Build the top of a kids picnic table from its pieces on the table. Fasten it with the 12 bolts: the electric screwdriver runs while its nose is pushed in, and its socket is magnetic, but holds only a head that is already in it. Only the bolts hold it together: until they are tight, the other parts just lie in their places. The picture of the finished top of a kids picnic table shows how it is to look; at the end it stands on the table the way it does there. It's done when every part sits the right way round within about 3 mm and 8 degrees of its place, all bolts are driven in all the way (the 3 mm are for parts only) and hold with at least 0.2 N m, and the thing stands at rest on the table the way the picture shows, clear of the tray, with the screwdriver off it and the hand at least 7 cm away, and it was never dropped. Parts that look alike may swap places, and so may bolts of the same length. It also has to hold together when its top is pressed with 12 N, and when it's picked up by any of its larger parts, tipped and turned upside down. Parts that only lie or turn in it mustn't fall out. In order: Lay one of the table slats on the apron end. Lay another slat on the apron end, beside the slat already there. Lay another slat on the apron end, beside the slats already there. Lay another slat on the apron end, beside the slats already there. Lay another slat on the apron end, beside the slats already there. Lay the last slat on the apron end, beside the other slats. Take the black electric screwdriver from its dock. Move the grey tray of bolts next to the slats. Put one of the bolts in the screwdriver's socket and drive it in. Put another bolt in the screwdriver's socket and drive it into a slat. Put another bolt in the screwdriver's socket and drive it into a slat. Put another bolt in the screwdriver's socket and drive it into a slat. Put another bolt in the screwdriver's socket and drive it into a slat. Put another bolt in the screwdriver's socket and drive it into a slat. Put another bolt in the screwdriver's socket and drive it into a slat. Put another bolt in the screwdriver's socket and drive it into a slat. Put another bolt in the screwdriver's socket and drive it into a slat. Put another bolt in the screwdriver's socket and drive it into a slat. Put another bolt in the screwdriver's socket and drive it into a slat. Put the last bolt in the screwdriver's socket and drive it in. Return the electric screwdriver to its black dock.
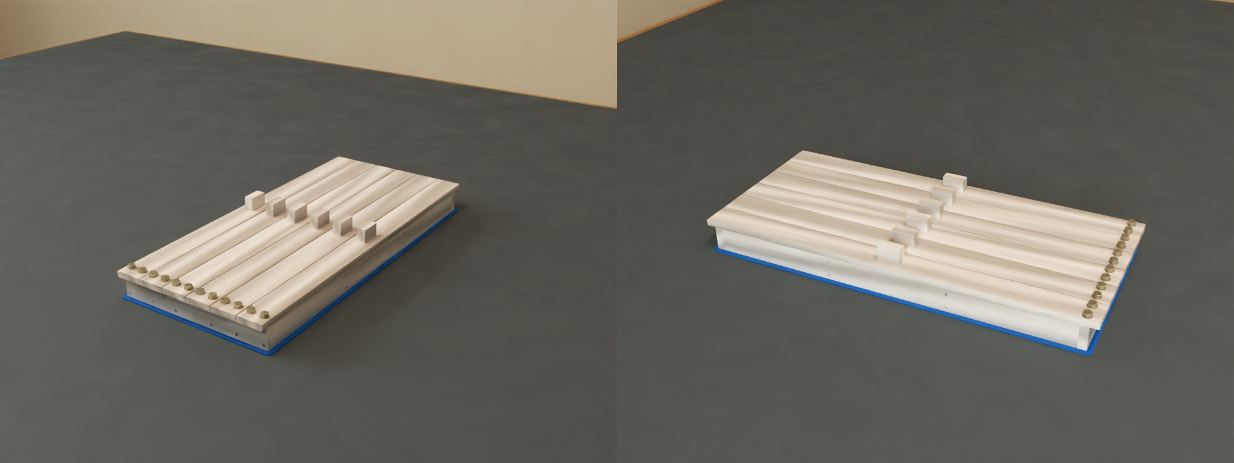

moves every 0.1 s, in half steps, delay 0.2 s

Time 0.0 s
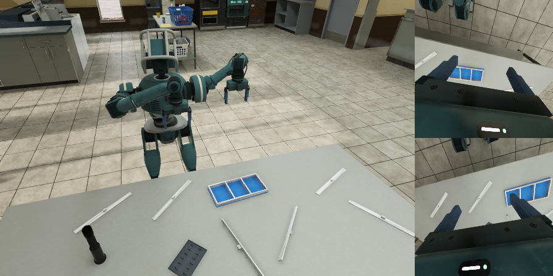C535 R466662505505600500597495525110e390636506 L538658566494600501595506531110e548621638

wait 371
L501500499
L503504494497500500500
L504506487492500500500
L507510481487500502500e503510506
L511512474484502502500
L512512470482502502500e504516507
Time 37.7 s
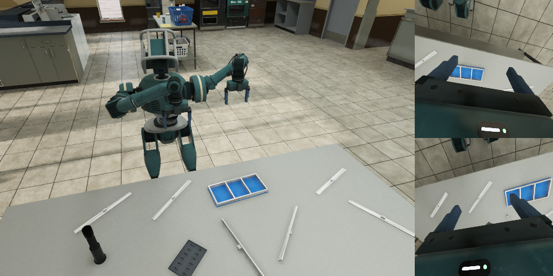C535 R466662505505600500597495525110e390636506 L538659565494600499595507531110e549622638

L513514463477502501500e506520508
L517516456473502499500e509522508
L517516450469504501500e512528508
L518514443466504501500e510532507
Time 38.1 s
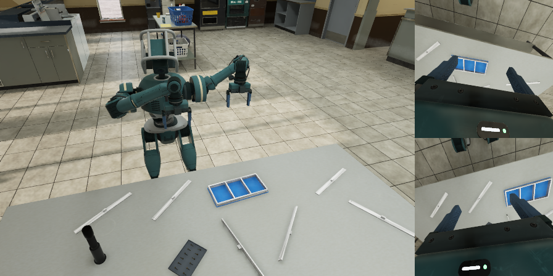C535 R466662505505600500597495525110e390636506 L541662558492599485595512529110e550625639

L517512439463506498500e511536505
L517508433462508497500
L512504429459510497500e514538500
L509500423455512496500
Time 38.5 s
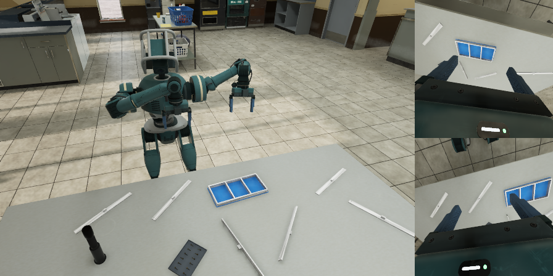C535 R466662505505600500597495525110e390636506 L545665546491592463596518522110e552632640

L504492421450512494500
L496484419449514493500e514544491
L488478420447518491500
L475470421445520489500e515544481
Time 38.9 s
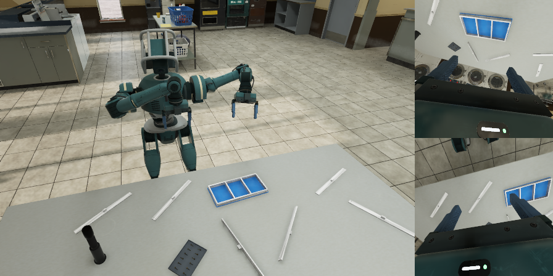C535 R466662505505600500597495525110e390636506 L547665530490576436598520508110e556640639

L464460425442522486500
L450450431440524485500e513540471
L445442442437526482500
L446426455433524475500
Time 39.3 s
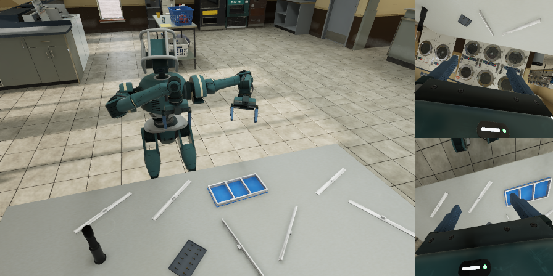C535 R466662505505600500597495525110e390635506 L542659513484547413599510487110e559649635

L461408471428520462500
L481400491429512450500
L496402507432506441500
L495412523436504437500
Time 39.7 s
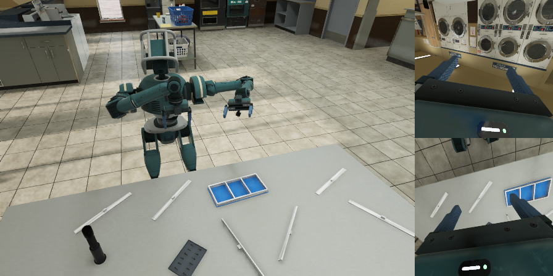C535 R466662505505600500597495525110e391636506 L531643503472506404594481472110e561656629

L487426531440504432500
L476444537444508431500
L464464541450510431500
L452486542456514430500
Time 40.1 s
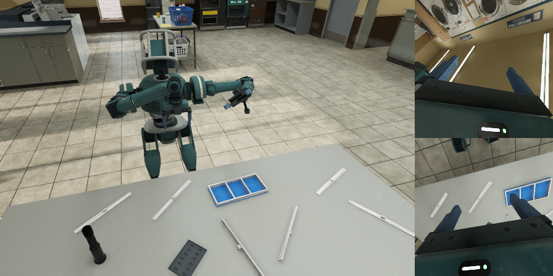C535 R466662505505600500597495525110e391636506 L529624507464476410572431489110e561656629

L437508540463522432500
L423532537473532433500e505506480
L415554535483538434500e506498470
Re500500500 L415570535490542435500e506488464
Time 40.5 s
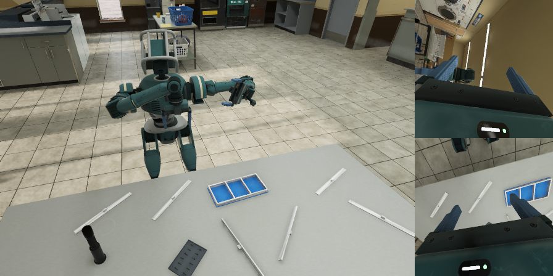C535 R466662505505600500597495525110e391636506 L519620515441473424529405512110e561656629

L424586533497542434500e506484462
Re503508506 L429606540504548421500e504476455
L437632543509550406500
L457652545517550395500e503458448
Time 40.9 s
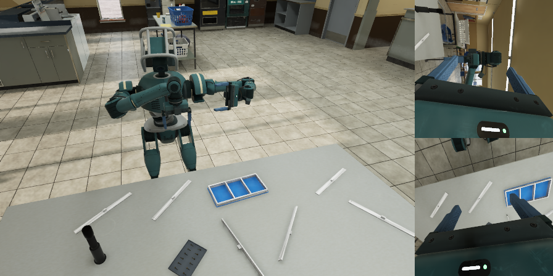C535 R466662505505600500597495525110e390635505 L504630521419494442495402517110e562656624

L487654543522546386500
L522652540525536389500e499444455
L552618527524522407500
L561576517519510430500e494468475
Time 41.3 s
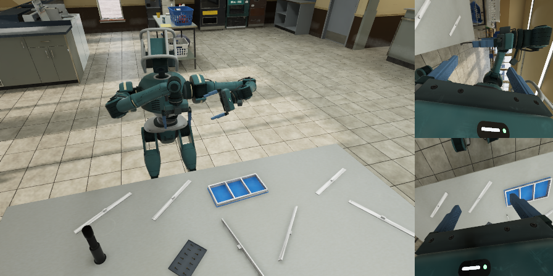C535 R466662505505600500597495525110e390635506 L496651528414538465454413518110e563652616

L563556512515506440500
L567542511515502443500
L568530510516498449500e497472483
L568520510514496453500
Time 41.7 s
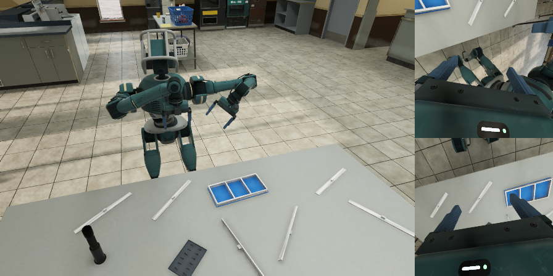C535 R466662505505600500597495525110e391637506 L508671533447583482415449515110e562644610

L564512508510496457500
L557508507509496462500e494480492
L550500506509494467500
L543496505506494473500
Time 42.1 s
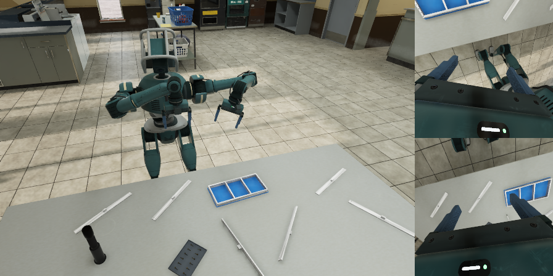C535 R466662505505600500597495525110e390636506 L522676535480597491402480509110e561640607

L534496505505494477500
L526496505502496483500
L517496502503498489500
hold
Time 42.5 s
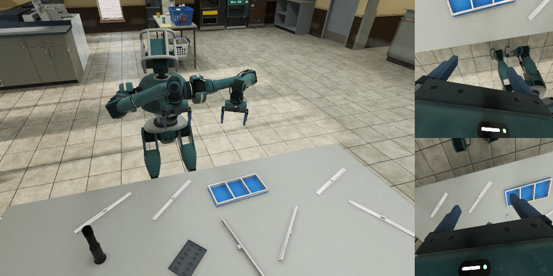C535 R466662505505600500597495525110e390636506 L532676536500600496400501504110e560636606

hold
hold
hold
hold
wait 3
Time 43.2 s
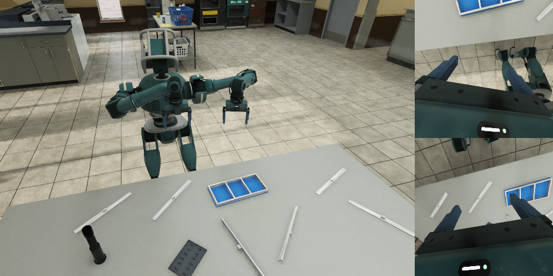C535 R466662505505600500597495525110e390636506 L534676536505600497400506503110e560636605

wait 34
R497500500 L501502501500500500460
R490502499500502500500e486494500 L500510503500506500460
R479506496500506500500e470488499 L499524504500514500460
R459512491500510500500e449482499 L496544510500526500460
R440516487500514500500e425476501 L495564514500538500460
R425522484500518500500e408468507 L495582517500548500460
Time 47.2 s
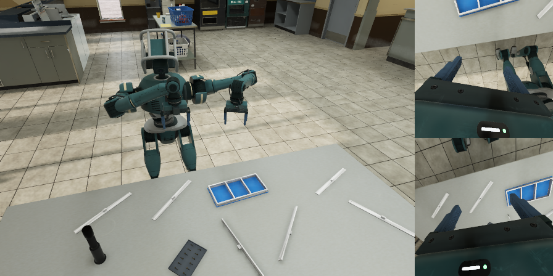C535 R464662504505600500597495524110e388635506 L534678537505600497400505508091e560637606

R415524482500520500500e401470514 L493592519499554499465
R409526480500520500500 L493598521500558500500
R408528481501520501500e407512511 L494598524500558500500e503530520
R408528481501522501500 L495598523500558500500
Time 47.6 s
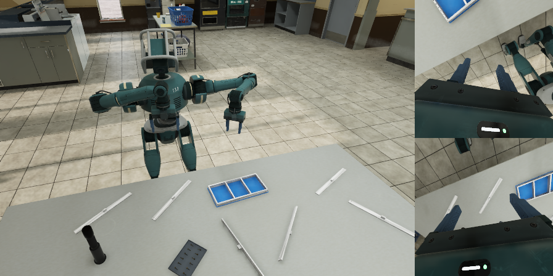C535 R449667500505600499599495512110e369629507 L533695540504600495409506540055e562644610

R409526483500522500500 L493596521500558500500
R409528480500522500500 L495598523500558500500
R409528480501522501500 L493594521499556501500
R409526480501522501500e422524533 L493586519499550501500e502530504
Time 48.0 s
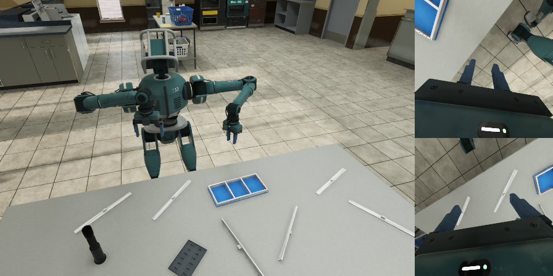C535 R428673496505600498600495496110e350633510 L531716545502600494434506575038e563650613

R409524480500520500500 L495572517500542500500
R409524480500520500500 L497550511500528500500
R409528480500522503500 L499528507500518500500
R409528480500522503500 L500512503
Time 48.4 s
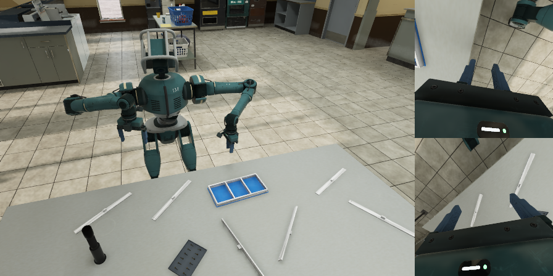C535 R408678490505600498598494480110e333639517 L530734550499600494465506594038e563655613

R412528483500520500500
R420524485500518500500
R435518488500514500500
R454512490499510501500
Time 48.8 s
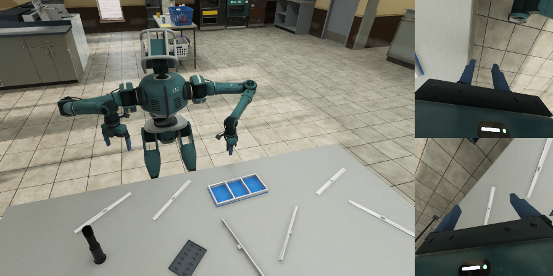C535 R388684486505600498594495465110e320646526 L530738551498600494473505596038e563656613

R473508494499506501500
R489504497
R497500500500502500500
R500500500
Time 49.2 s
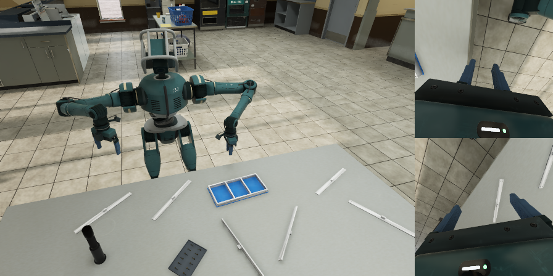C535 R377687483504600497591495458110e314649532 L530738551499600494473506596038e563656613

hold
hold
B501500498
B503500491
B505499479
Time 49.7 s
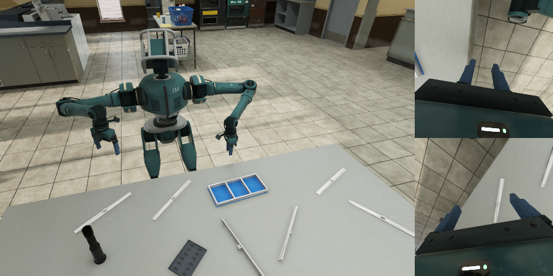C535 R376687483504600497590495457110e314649533 L530738551499600494473505596038e563656613

B509498467
B512497456
B515496446
B517496438
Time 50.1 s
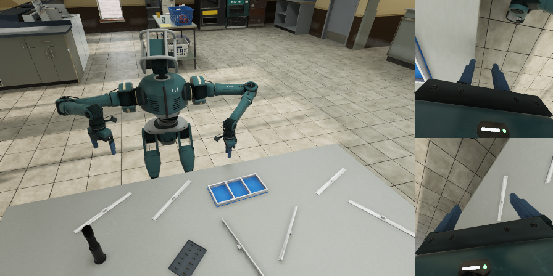C535 R370687484504600496588495452110e310649537 L527738543498600494478506597038e563656603

B519495431
B520495426
B521494422
B521494420
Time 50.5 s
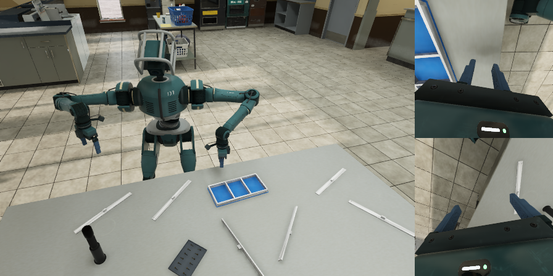C535 R349687489503600496578495438110e300649551 L514738519497600494495505600038e561656572

B521494420
B521495422
B521495425
B519495430
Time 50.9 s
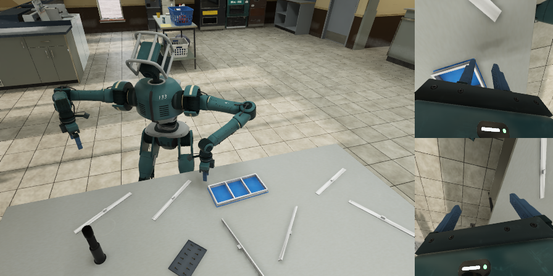C535 R324687501502600495561495421110e290649573 L491738492496600495519505598038e549656533

B517496438
B514497446
B512497456
B509498466
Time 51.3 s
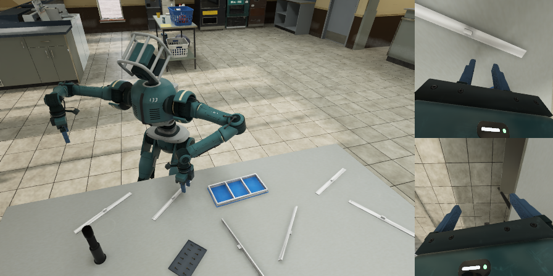C535 R304687516501600495544495410110e286649594 L466738473495600496539505592038e530656500

B506499478
B503500489
hold
hold
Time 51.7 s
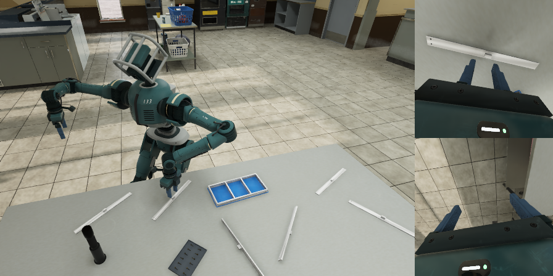C535 R295687525501600495534495406110e285649605 L452738465495600497548505587038e519656486

hold
hold
hold
hold
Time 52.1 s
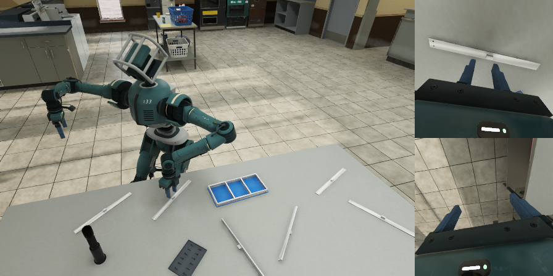C535 R295687526501600495534495406110e286649605 L451738465495600497549506587038e519656485

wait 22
L500500500500500500497
L500506503500500500507
L502514507
L502526513
L503538517
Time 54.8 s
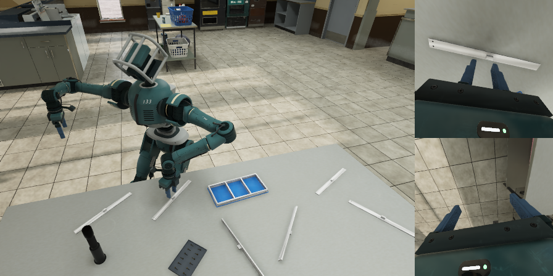C535 R295687526501600495534495406110e286649605 L451739465495600497549506587035e518656485

L502540516
L502536510
L502526504
L500516503
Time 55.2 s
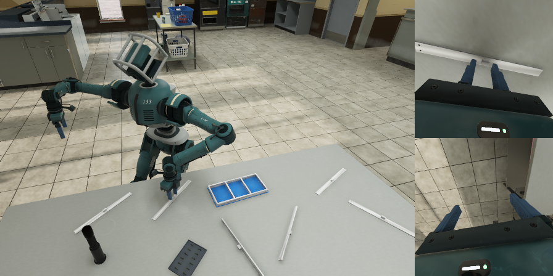C535 R295687526501600495534495406110e286649605 L452746468495600497549505587035e518658484

hold
L500502500
L500500500500500500466
hold
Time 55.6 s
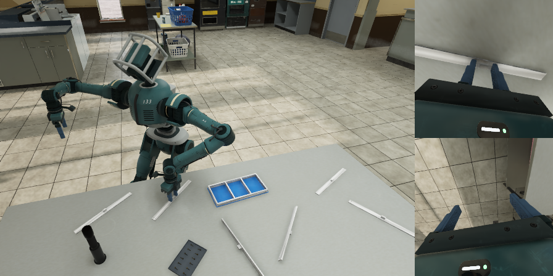C535 R295687526501600495534495406110e286649605 L452749469495600497549505587035e517659483

hold
hold
hold
hold
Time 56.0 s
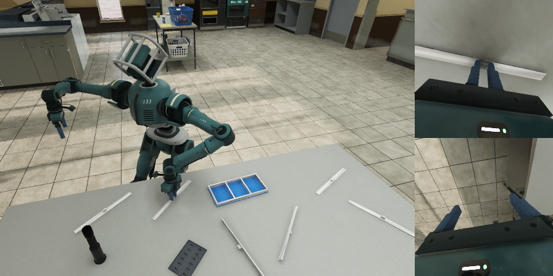C535 R295687526501600495534495406110e286649605 L452749469495600497549505587017e517659483

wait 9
L500494500
L500486500
L500474500
L500464500
L504458501500496500500
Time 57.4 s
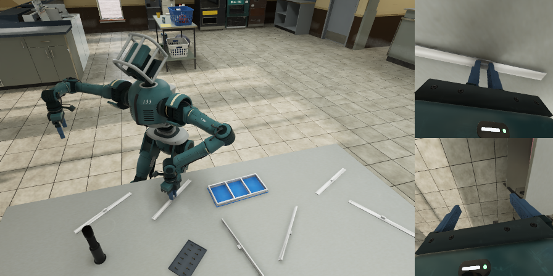C535 R295687526501600495534495406110e286649605 L452748468495600497549506587017e517658484

L514458505500488500500
L533464512500472500500
L553474517500456500500
L571488524500440500500
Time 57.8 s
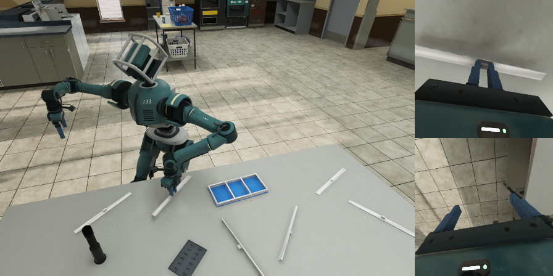C535 R295687526501600495534495406110e286649605 L453739469495600496545506589017e521658488

L581496528500430500500
L586500532501424499500
L587500530501424499500
L587500533500424500500
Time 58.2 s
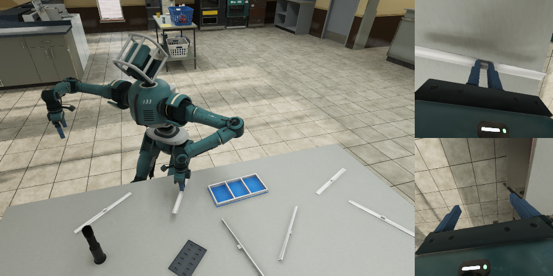C535 R295687526501600495534495406110e286649605 L467736474496600494506506600017e532661505

L587500533500424500500e520516618
L587500533501424499500
L587500530501426499500e501512606
L587498530500424497500
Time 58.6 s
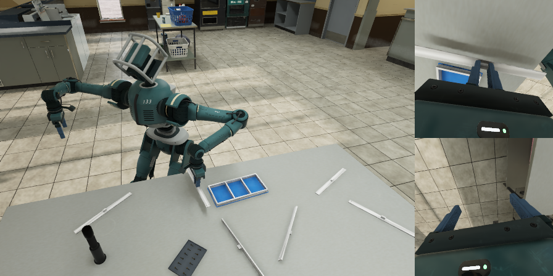C535 R295687526501600495534495406110e286649605 L485736480499600493451505587017e539664530

L584498530499424499500e490508592
L584498530500424500500
L586500532500426500500e488474565
Re500494500 L586500532501426499500e491432544
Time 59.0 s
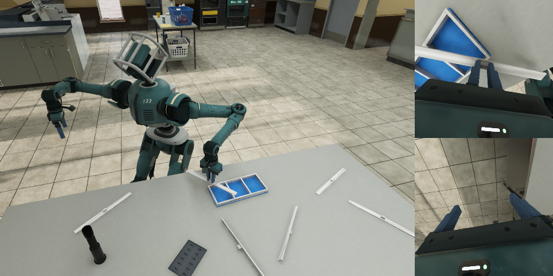C535 R295687526501600495534495406110e286649605 L503735486503600494412506548017e538666552

L586500532501426499500e492412529
L579498528500432500500e492412514
L569500524500442500500e492424503
L549498516499460499500e493444496
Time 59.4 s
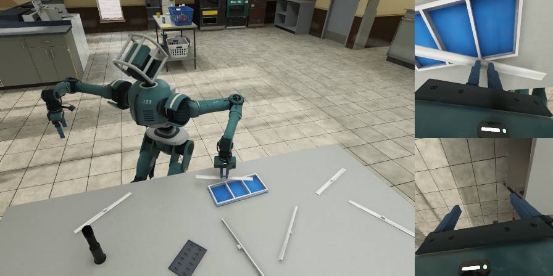C535 R295687526501600495534495406110e286649605 L521735493506600497400506495017e536655562

L527498509499476499500
L510500504500490500500
L504500501
hold
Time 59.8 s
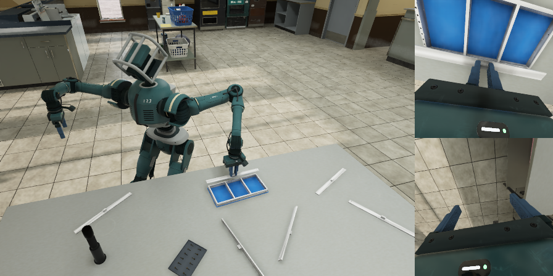C535 R295687526501600495534495406110e286649605 L532735496507600499407506464017e535643563

hold
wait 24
L500502500
L500508500e500494494
L501516501e501490487
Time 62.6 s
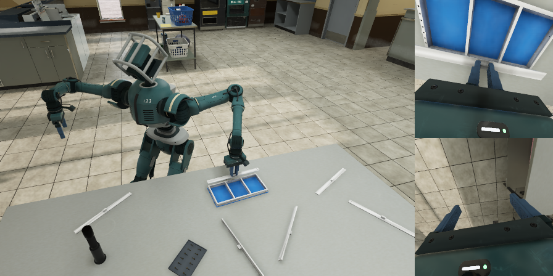C535 R295687526501600495534495406110e286649605 L533735497506600499407506463017e535643563

L501524501497500500500e502488483
L501530501
L501526501
L500516500
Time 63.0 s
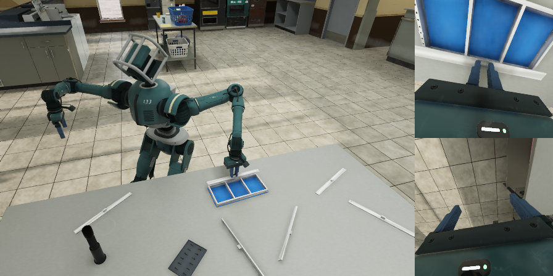C535 R295687526501600495534495406110e286649605 L533738497506600498407505463017e535642561

hold
hold
hold
hold
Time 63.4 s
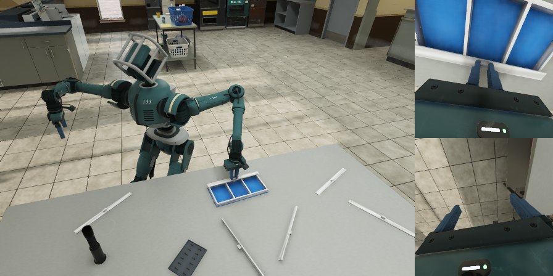C535 R295687526501600495534495406110e286649605 L533742497506600498407505463017e536642559

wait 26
L500502500
L500504500
L501506499501498501500
L500508497503498500500
L499508499503500500500
L500506500
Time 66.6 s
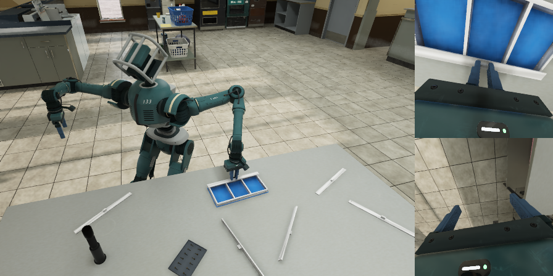C535 R295687526501600495534495406110e286649605 L533743497506600499408505462017e536643558

L500504500
hold
L500502500500500500515
L500502500500500500510
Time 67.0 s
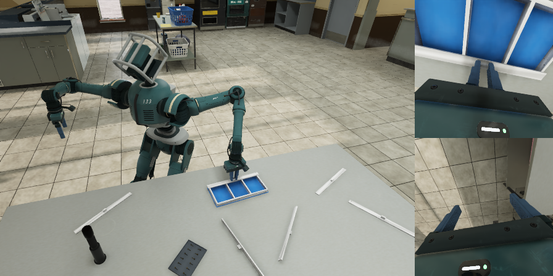C535 R295687526501600495534495406110e286649605 L533744497506600499408505462017e536643557

hold
hold
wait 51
L500496500
L500488500
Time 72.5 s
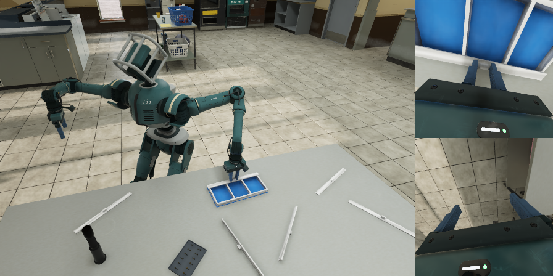C535 R295687526501600495534495406110e286649605 L533744497506600499408505462027e536643557

L500478500
L496470499
L489468497
L474472492500498500511
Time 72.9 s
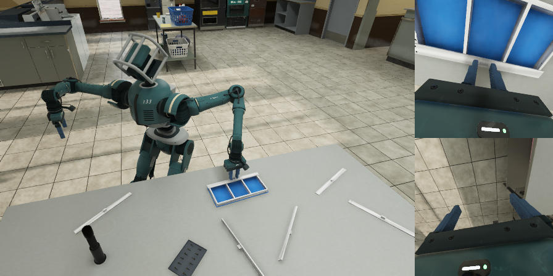C535 R295687526501600495534495406110e286649605 L533741497506600499408505462027e536642558

L453482486500494500500
L433490478500492500500e508504477
L414496474501492501500
L406498471500492500500
